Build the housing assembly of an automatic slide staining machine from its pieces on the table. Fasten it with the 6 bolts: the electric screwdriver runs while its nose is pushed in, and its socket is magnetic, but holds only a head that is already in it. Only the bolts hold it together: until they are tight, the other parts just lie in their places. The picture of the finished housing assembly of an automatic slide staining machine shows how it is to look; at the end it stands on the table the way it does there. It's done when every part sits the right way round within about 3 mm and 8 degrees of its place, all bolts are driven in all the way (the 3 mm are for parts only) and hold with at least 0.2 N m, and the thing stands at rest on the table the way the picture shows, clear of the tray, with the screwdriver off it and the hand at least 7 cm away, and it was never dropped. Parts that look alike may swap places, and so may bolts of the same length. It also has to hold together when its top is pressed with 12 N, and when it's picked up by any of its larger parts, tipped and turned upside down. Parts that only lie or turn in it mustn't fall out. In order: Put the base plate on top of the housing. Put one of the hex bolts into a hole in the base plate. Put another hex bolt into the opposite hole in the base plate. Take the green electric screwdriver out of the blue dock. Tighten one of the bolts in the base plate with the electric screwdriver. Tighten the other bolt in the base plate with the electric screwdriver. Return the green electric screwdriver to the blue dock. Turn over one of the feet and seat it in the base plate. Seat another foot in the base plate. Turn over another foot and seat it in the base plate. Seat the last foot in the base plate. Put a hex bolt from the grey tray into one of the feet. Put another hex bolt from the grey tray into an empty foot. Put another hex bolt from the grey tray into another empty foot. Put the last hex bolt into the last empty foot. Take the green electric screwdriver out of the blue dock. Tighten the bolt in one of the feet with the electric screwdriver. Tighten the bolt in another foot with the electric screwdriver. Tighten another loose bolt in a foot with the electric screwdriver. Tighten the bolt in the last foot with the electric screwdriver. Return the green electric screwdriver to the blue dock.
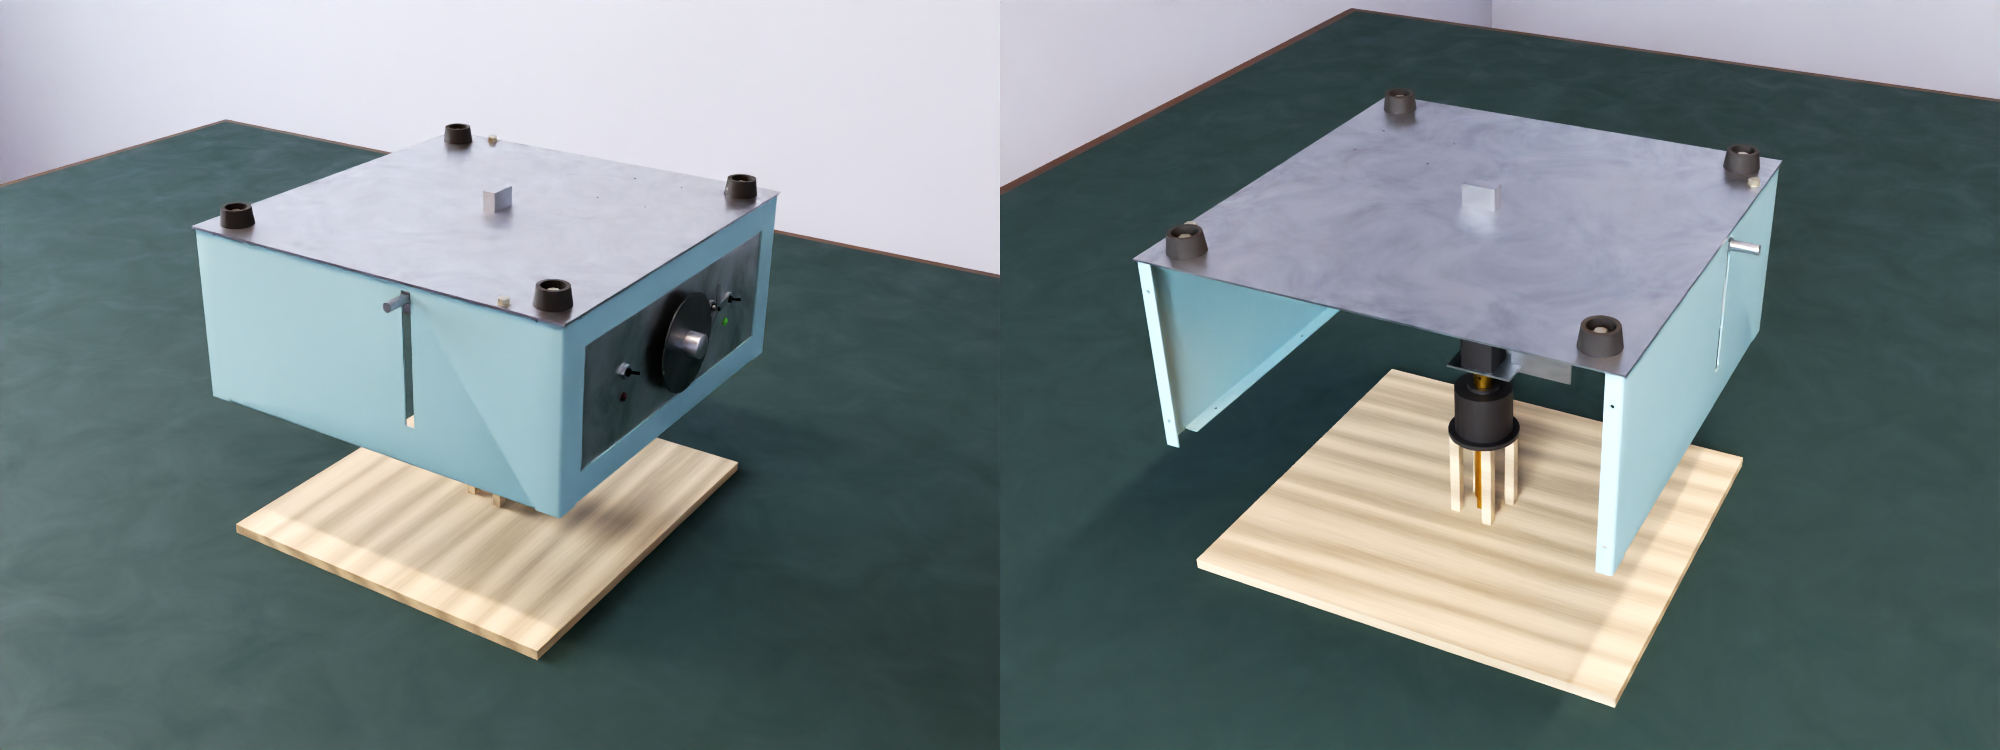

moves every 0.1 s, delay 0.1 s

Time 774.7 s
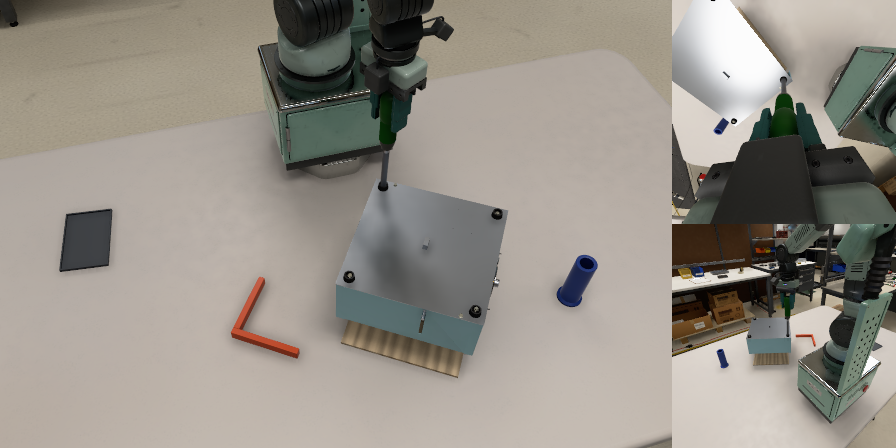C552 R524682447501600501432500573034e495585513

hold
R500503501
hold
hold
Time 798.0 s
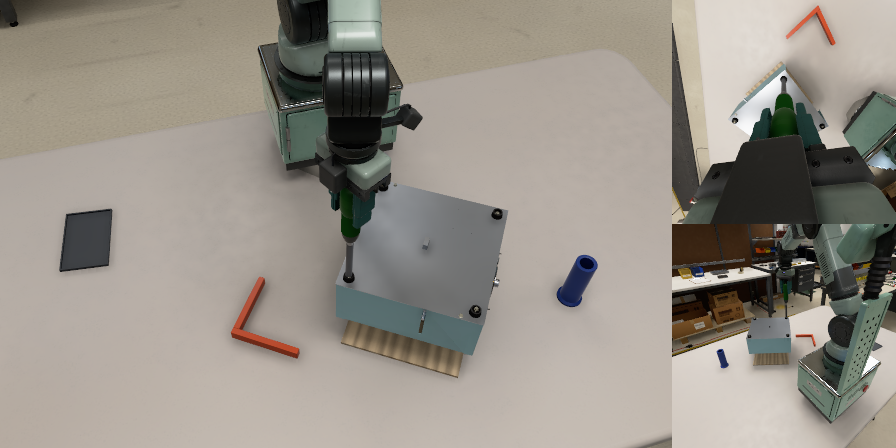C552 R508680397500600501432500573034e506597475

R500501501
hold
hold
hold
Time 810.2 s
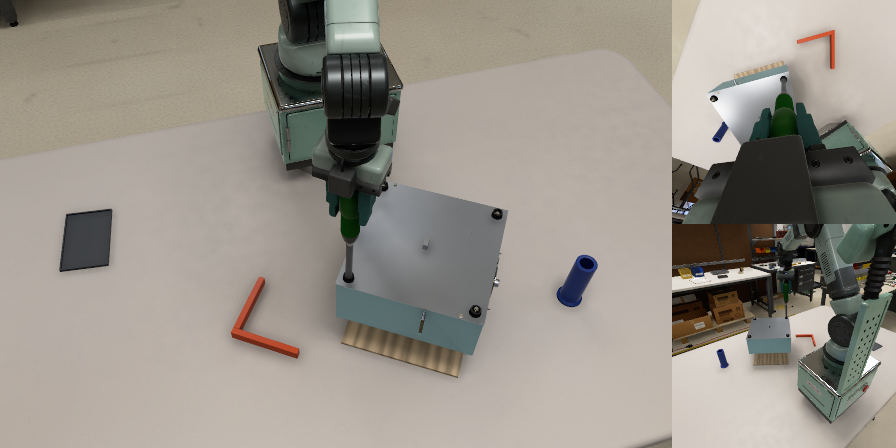C552 R508680398500600501407500538034e503597475

R500500500
R501499501
R500498501
hold
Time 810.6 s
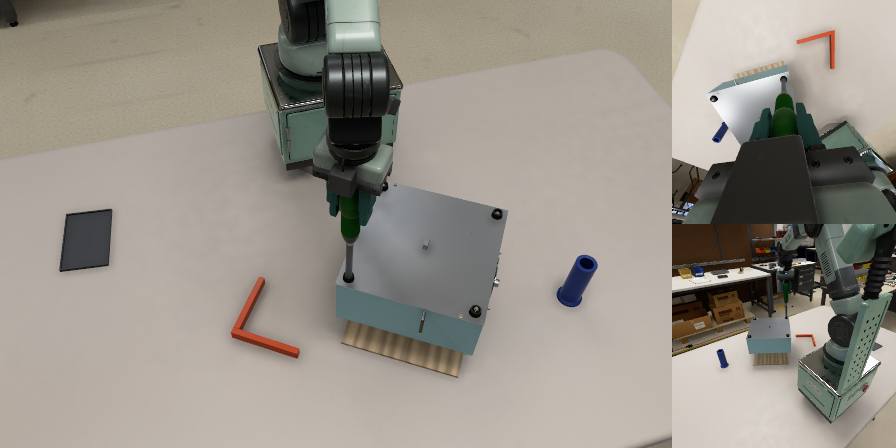C552 R508680398500600501407500538034e504597475

R500497500
hold
hold
hold
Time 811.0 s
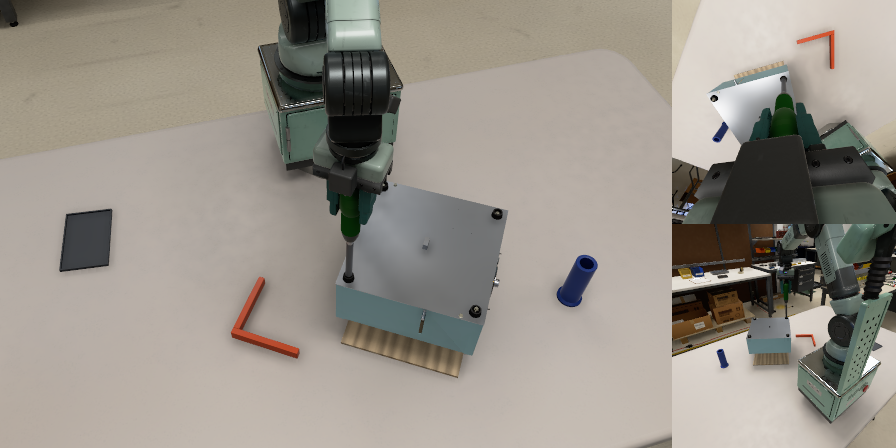C552 R508680398500600501407500538034e503597475

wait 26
R499499500
R498499500500500499500
hold
R499500500
R500501500
R500501500
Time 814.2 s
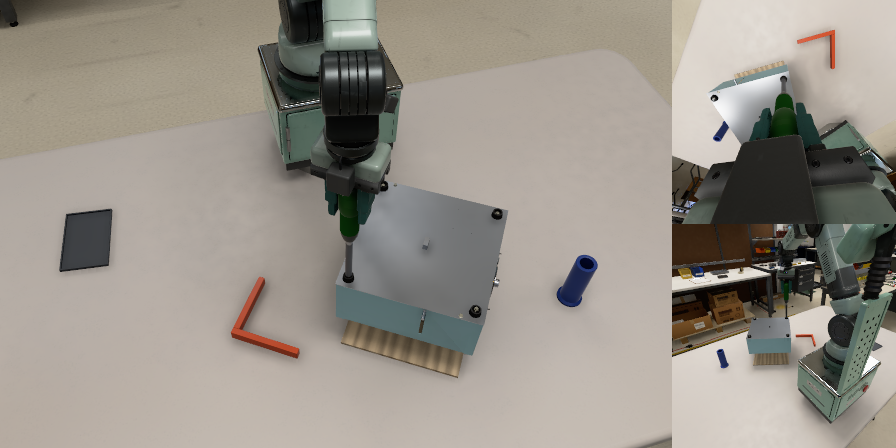C552 R508680398501600501407501538034e503597475

R500501500
R500501500
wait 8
R501502500
R501503500
R501504501
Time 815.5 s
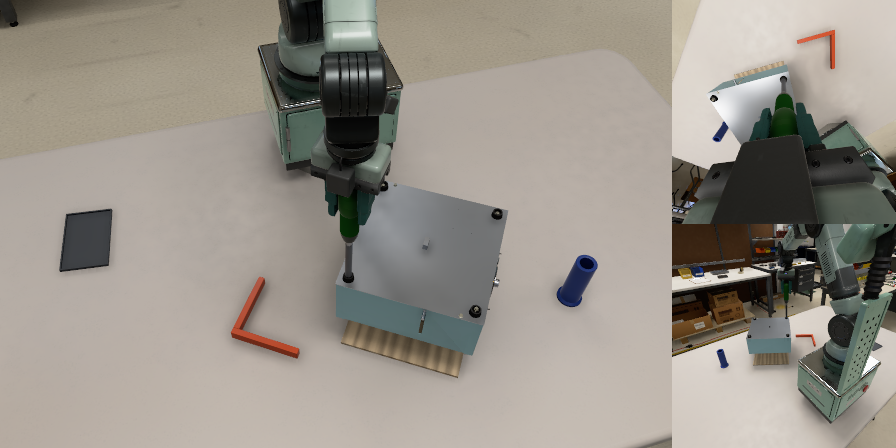C552 R508680398501600501407500538034e503597475

R501504501500500500500
R501504500
R501504500
hold
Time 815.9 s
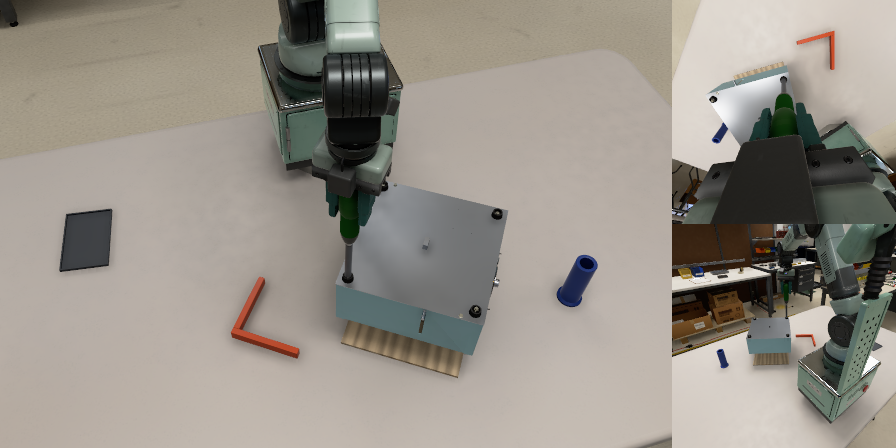C552 R508681398500600500407500538034e503597475

hold
R500504500
hold
hold
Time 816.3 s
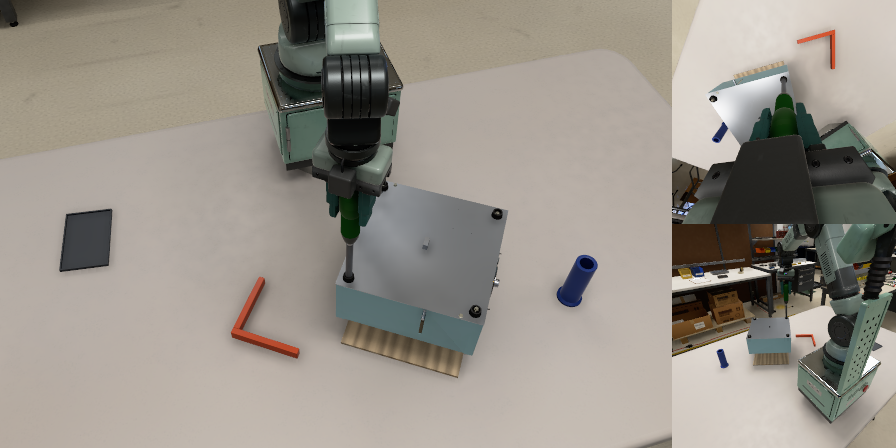C552 R508681398500600501407500538034e503597475

hold
R500502500
R500501500
R500500500
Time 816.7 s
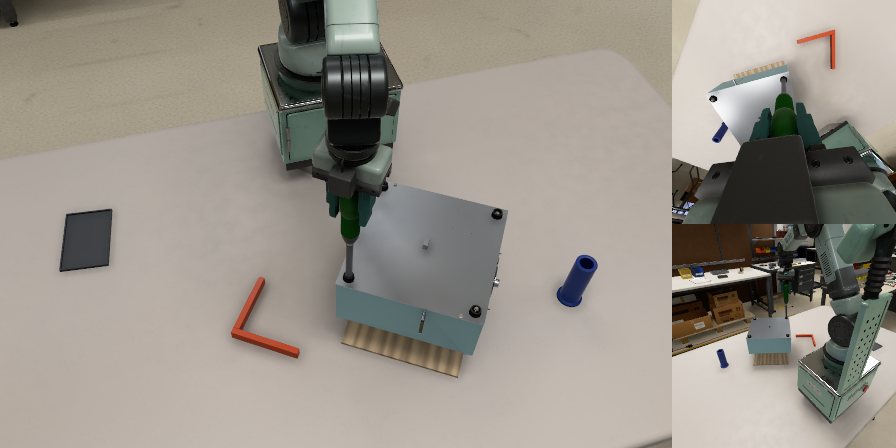C552 R508681398500600501407500538034e503597475

R500499499
hold
hold
R500500500
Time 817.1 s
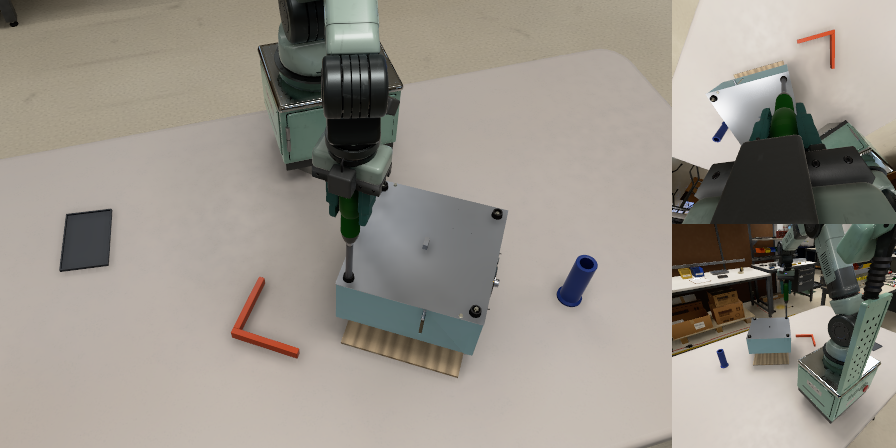C552 R508681398500600501407500538034e503597475

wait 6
R500502500
R500504500
R500505500
R500505500
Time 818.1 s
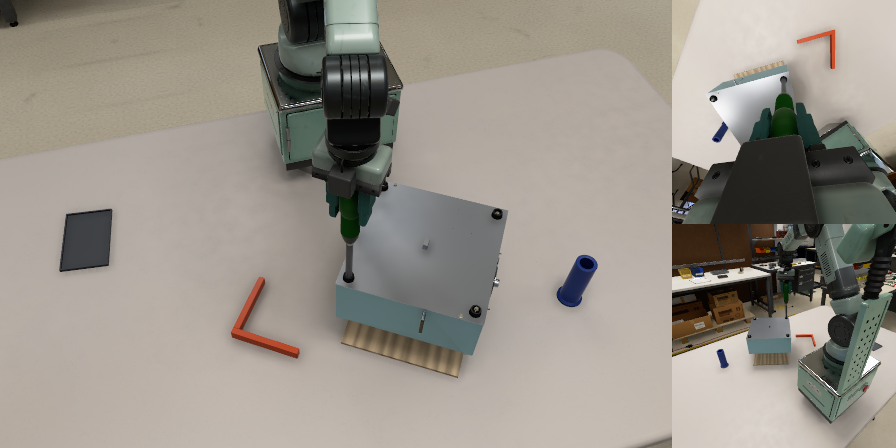C552 R508681398500600501407500538034e503597475

hold
hold
hold
hold
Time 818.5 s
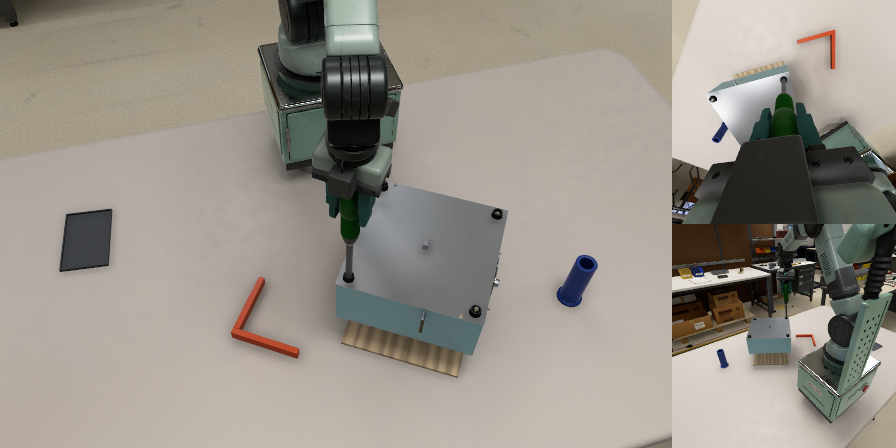C552 R508681398500600501407500538034e503597475

hold
hold
hold
R500504500
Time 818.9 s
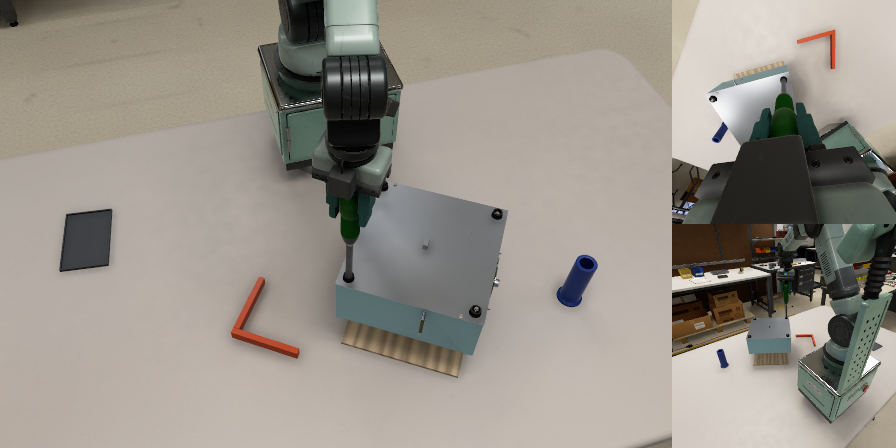C552 R508681398500600501407500538034e503597475

hold
hold
hold
hold
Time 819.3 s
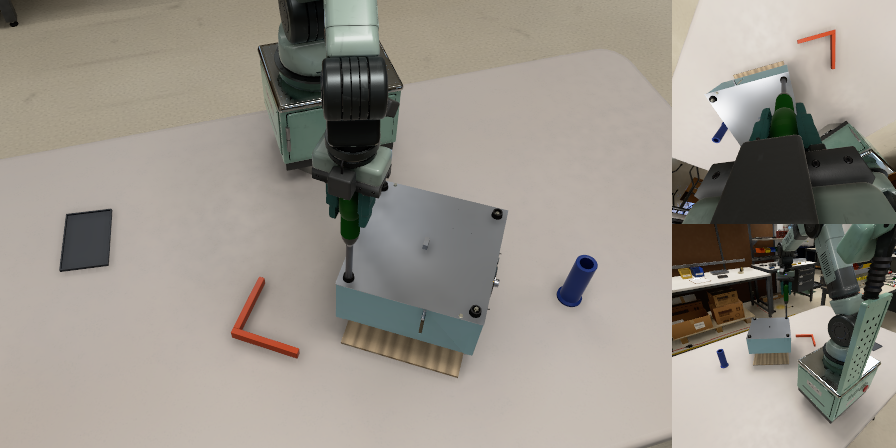C552 R508682398500600501407500538034e503597475

R500504500
hold
R499504500
hold
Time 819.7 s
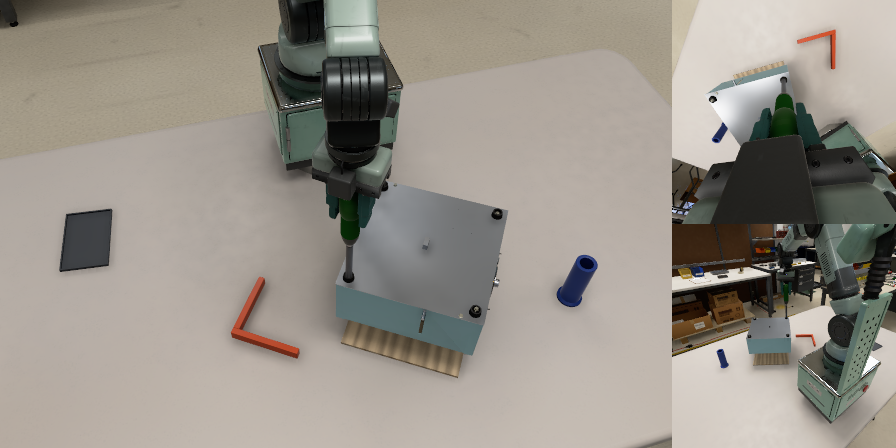C552 R508682398500600501407500538034e503597475

hold
hold
R500504500
hold
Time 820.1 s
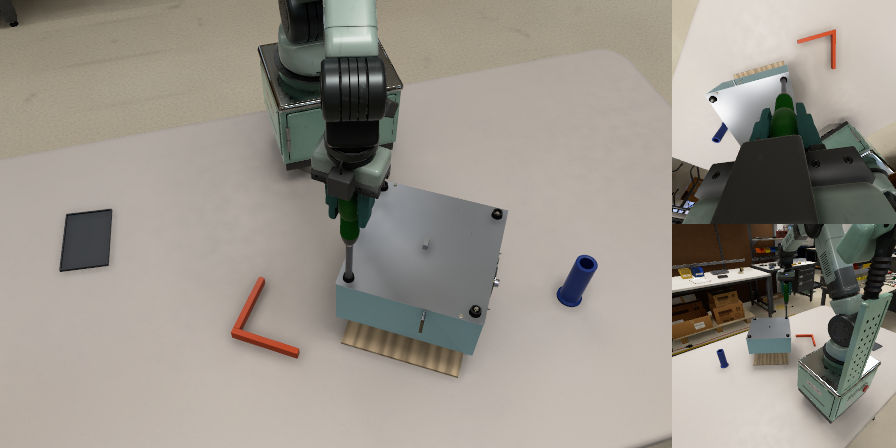C552 R508682398501600501407500538034e503597475

hold
hold
hold
hold
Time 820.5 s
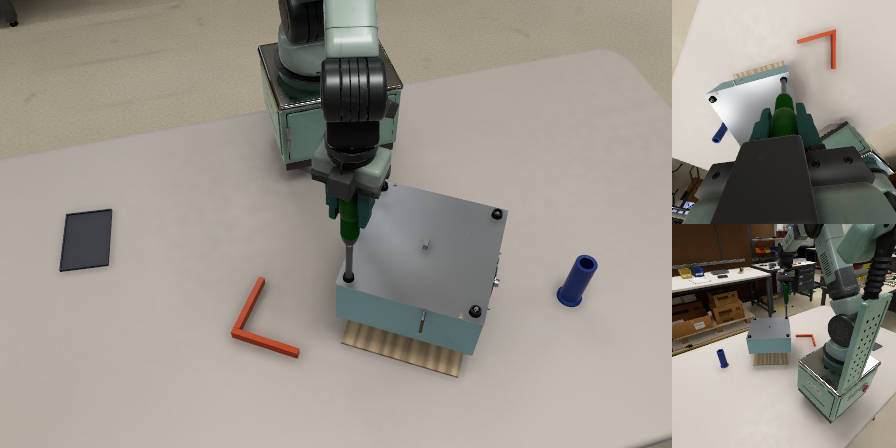C552 R508682398501600501407500538034e503597475

hold
hold
R500504500
hold
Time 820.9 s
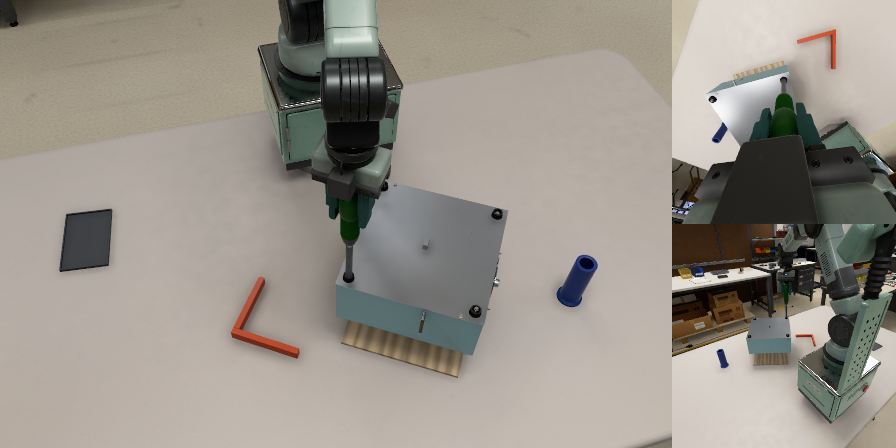C552 R508682398501600501407500538034e503597475

hold
hold
hold
hold
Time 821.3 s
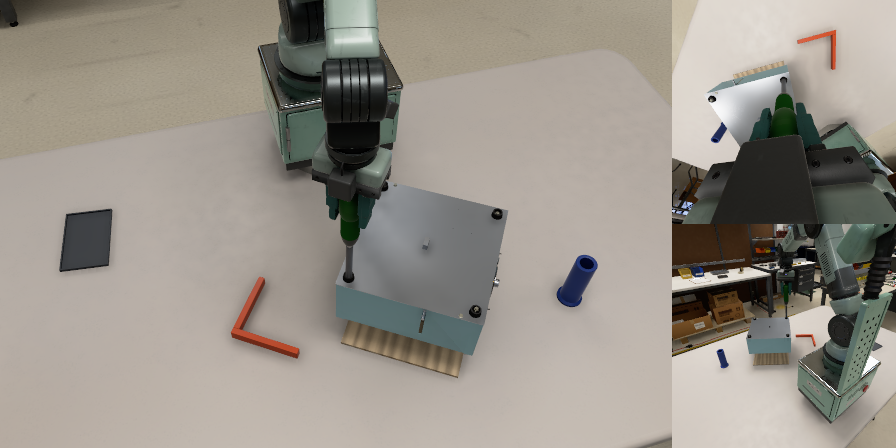C552 R508682398501600501407500538034e503597475

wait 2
R499502501
R500501501
R500499500
R500499500
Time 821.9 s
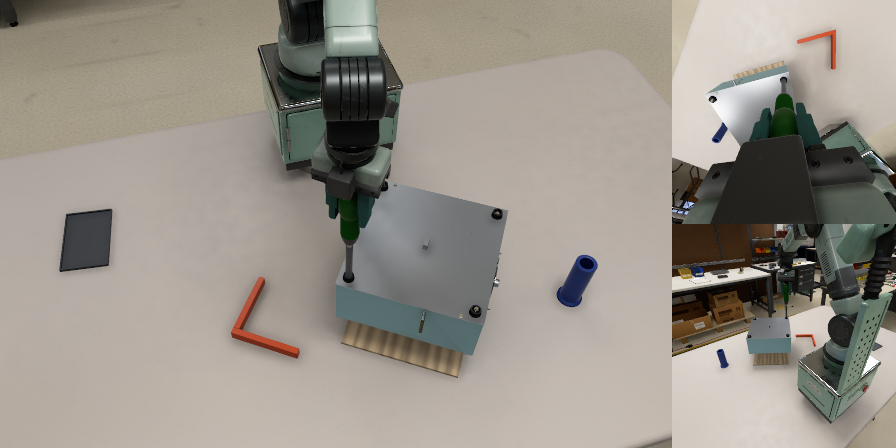C552 R508682398501600500407500538034e503597475

hold
hold
hold
hold
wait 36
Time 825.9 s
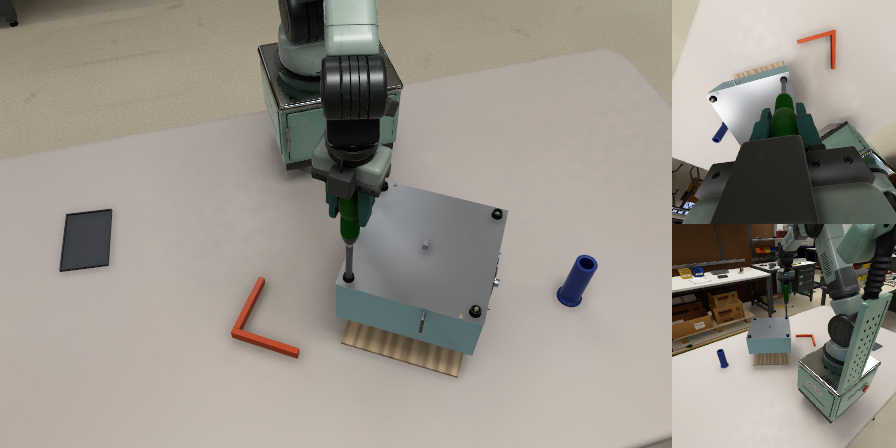C552 R508682398501600500407500538034e503597475

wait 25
R500500500
hold
R500498500
R500496500
R501491500
R502485499
R509482497
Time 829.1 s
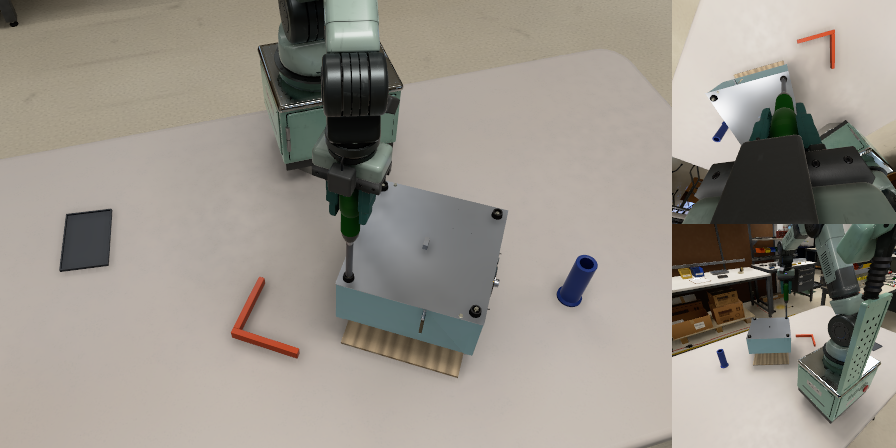C552 R508680398500600501407500538034e503597475

R518481495
R530483493
R540487490
R547492488
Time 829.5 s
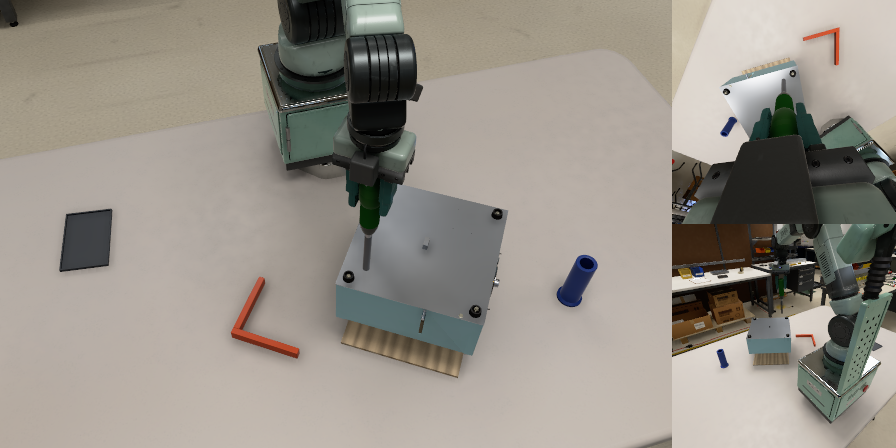C552 R517673396500600501407500538034e505597475

R550496487
R550500487
R548503487
R545506488
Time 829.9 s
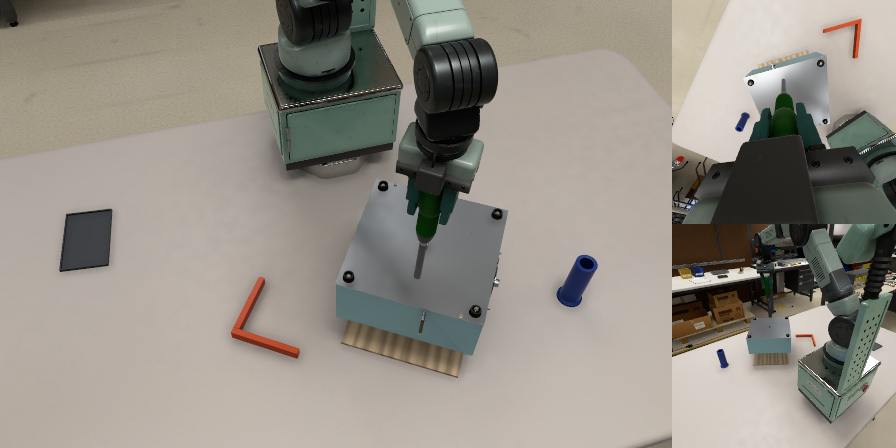C552 R537672390500600501407500538034e514603469

R541509488
R530510491
R520509495
R511505498
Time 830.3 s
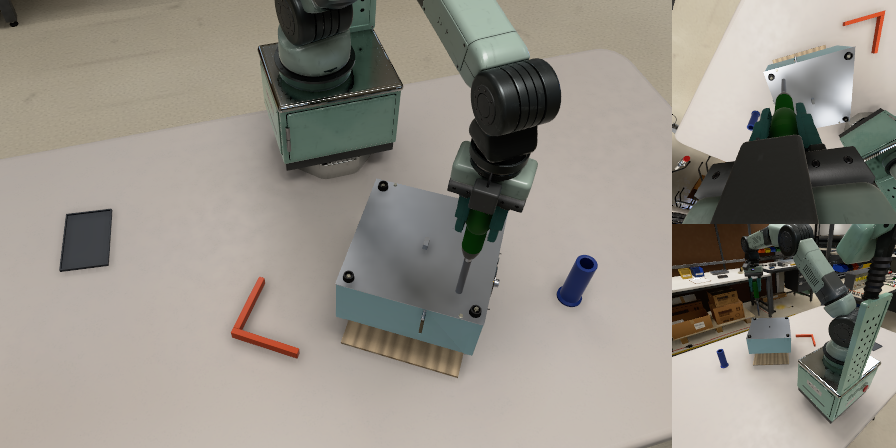C552 R552675386500600501407500538034e522611462

hold
hold
hold
hold
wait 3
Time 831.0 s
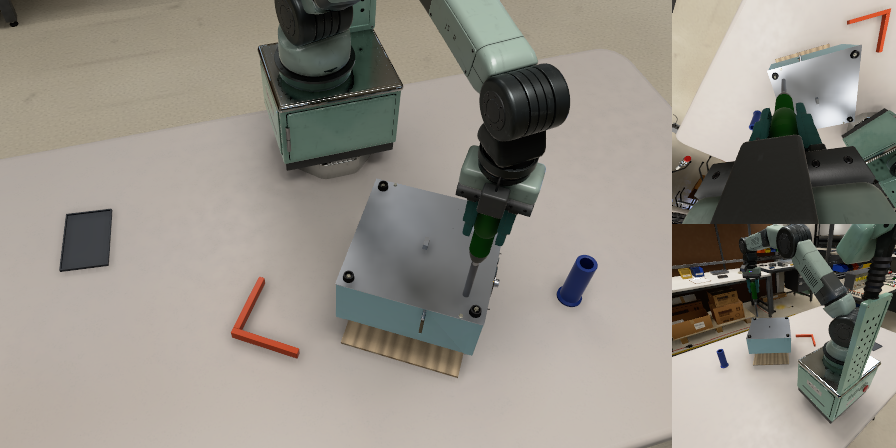C552 R554676386500600501407500538034e523612461

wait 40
R501500499
R503500498
R505501495
R508503492
R509504492
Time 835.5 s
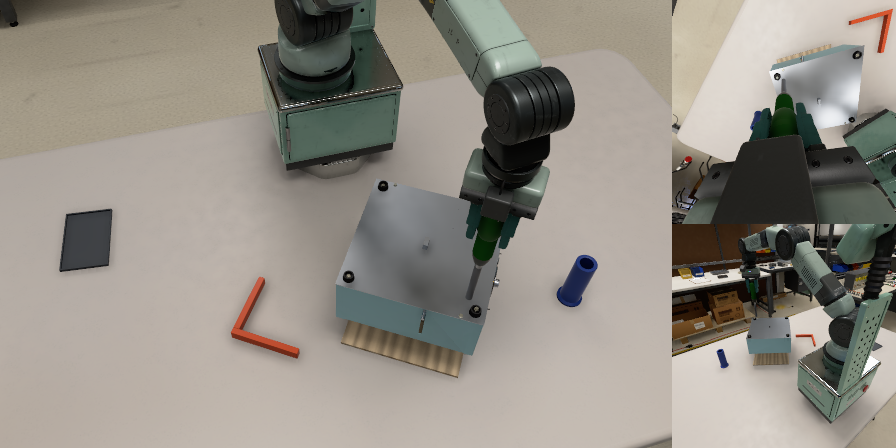C552 R555677384500600501407500538034e524614460

R508504493
R505503496
R502503498
R501502499
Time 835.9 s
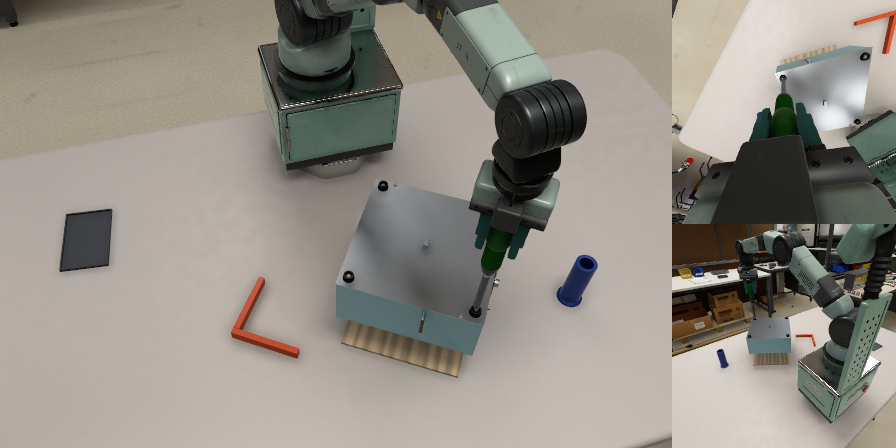C552 R558679382500600501407500538034e526618457

R500502500
R500502500
R500502500
R500502500
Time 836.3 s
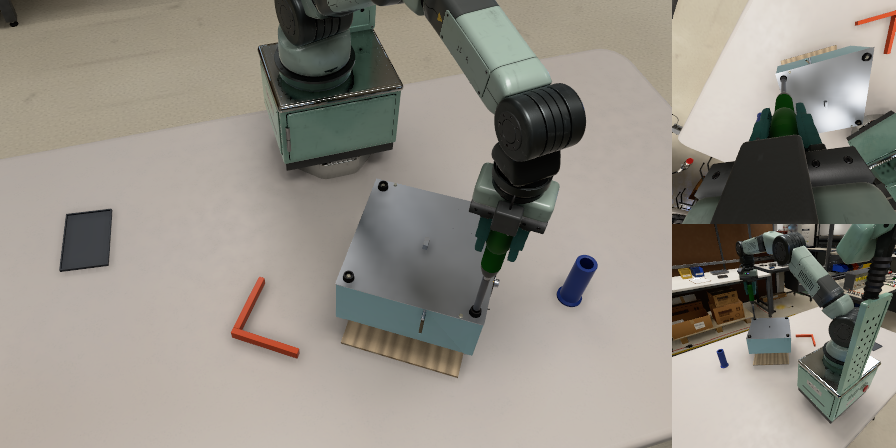C552 R558680382500600501407500538034e526618457

R500503500
hold
R500504500
hold
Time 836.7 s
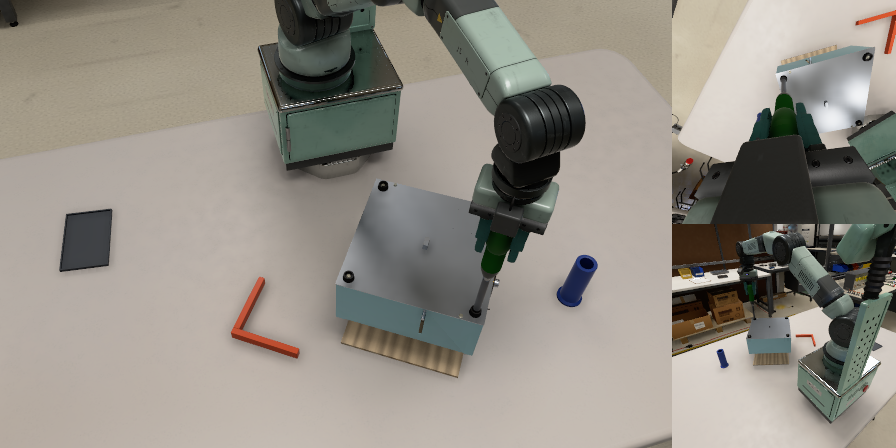C552 R558680382500600501407500538034e526619457

R500503501
hold
R499502501
hold
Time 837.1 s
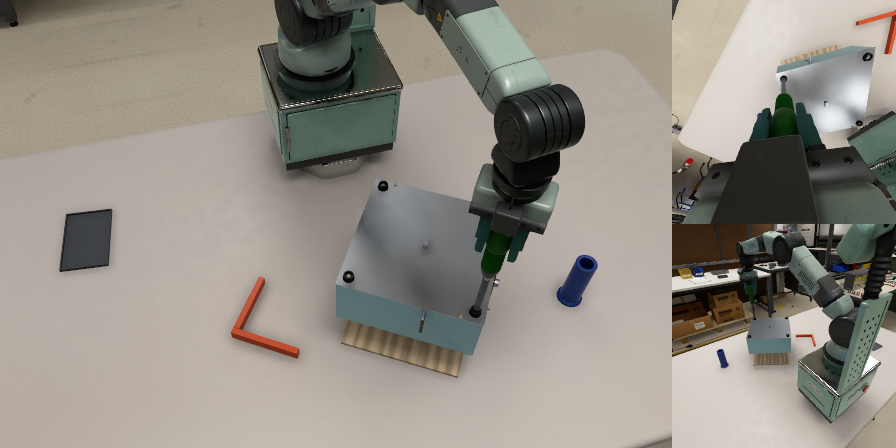C552 R558680382500600500407500538034e526618457

R499502500
R499503499
hold
R500503499
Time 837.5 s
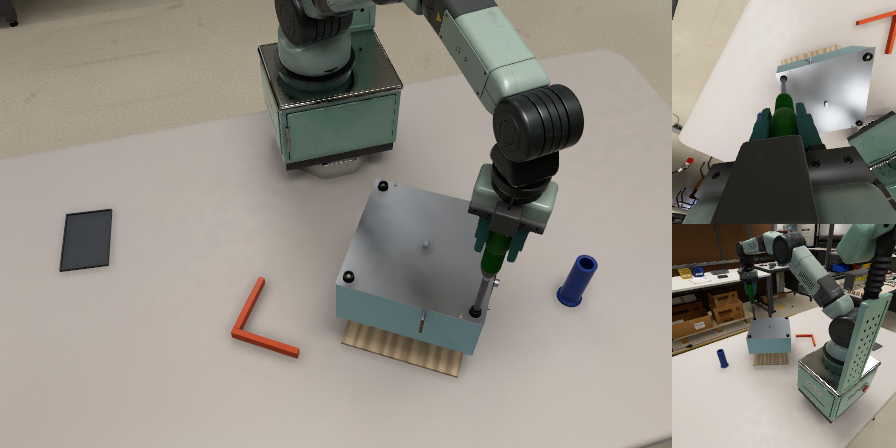C552 R558680382501600501407500538034e526618457

hold
R501503500
hold
hold
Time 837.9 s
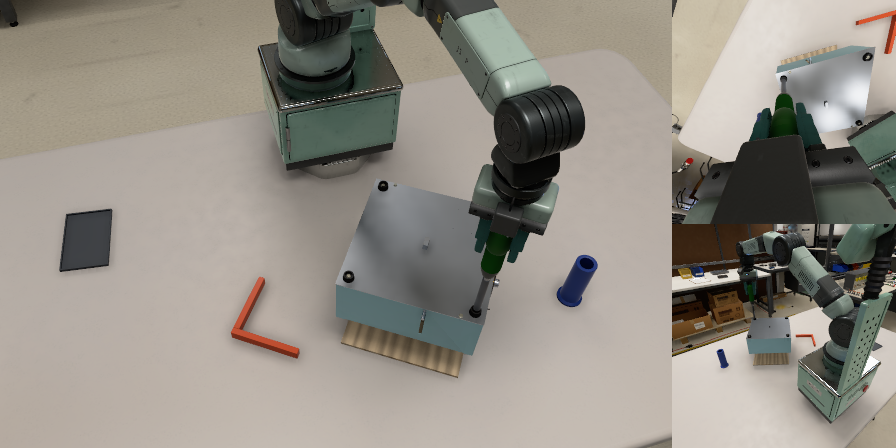C552 R558680382500600501407500538034e526619457

R500502501
R499502501
R499501499
R499500498
